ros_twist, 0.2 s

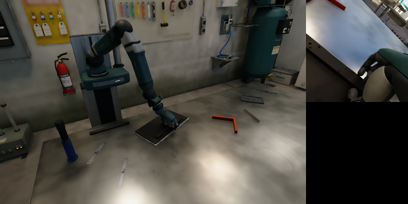R 535 287 11, -2 8 -100, 92 39 2, 19, tips 17 23 106, 17 71 107, 6 44 74. Base. Camera 1213 -105 600, -81 35 -47, 42 90 -5

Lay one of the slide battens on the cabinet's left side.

twist: {linear: {x: -0.002, y: -0.006, z: 0.056}, angular: {x: 0.00, y: 0.00, z: 0.00}}
gripper: {position: 0.020}
thumb: {thumb_x: 0.000, thumb_y: 0.000, thumb_z: 0.000}
index: {index_x: 0.000, index_y: 0.000, index_z: 0.000}
middle: {middle_x: 0.000, middle_y: 0.000, middle_z: 0.000}
cmd_vel: {linear: {x: 0.000, y: 0.000}, angular: {z: 0.00}}
